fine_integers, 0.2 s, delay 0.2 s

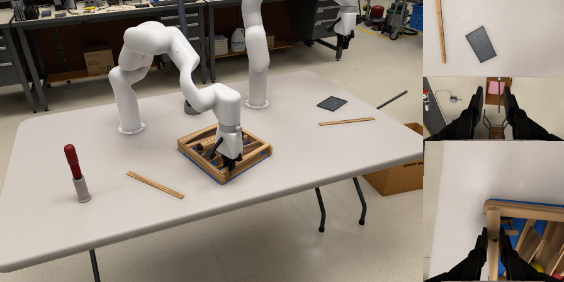R 587 -35 72, 0 -2 -100, -92 -39 1, 19. L 153 740 298, 0 0 -100, -100 0 0, 35. Camera 1566 -414 833, -81 26 -53, 33 94 -4
58737,-3526,7219,26087,-17241,81,1883,15306,74005,29827,-22198,22169,-16,3498

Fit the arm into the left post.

58639,-3558,7051,26069,-17232,61,3099,15313,74000,29830,-22199,22170,-16,3498
